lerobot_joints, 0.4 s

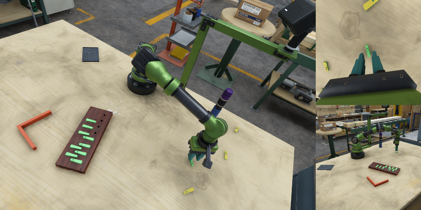R joints -25 60 61 84 -77 81 -144, 240 435 802, 0 0 -100, 57 -82 0, 23. Camera 654 378 1460, -62 -24 -74, -53 83 18
{"j1.pos": -25.4, "j2.pos": 59.9, "j3.pos": 60.6, "j4.pos": 83.9, "j5.pos": -77.4, "j6.pos": 81.0, "j7.pos": -143.8, "grip.pos": 25}

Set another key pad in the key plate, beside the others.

{"j1.pos": -24.9, "j2.pos": 62.7, "j3.pos": 60.7, "j4.pos": 86.2, "j5.pos": -80.1, "j6.pos": 78.3, "j7.pos": -141.9, "grip.pos": 25}
